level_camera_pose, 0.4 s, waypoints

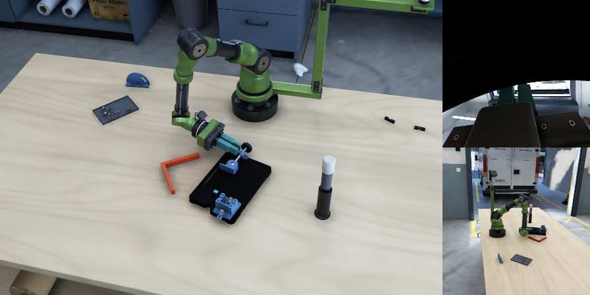R -16 1234 1256, 83 19 -52, 53 0 85, 11. Camera 1287, -4 70 71, 100 5 0
R496809564583519448553500585011

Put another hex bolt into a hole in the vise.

R496808564583519448553500585026
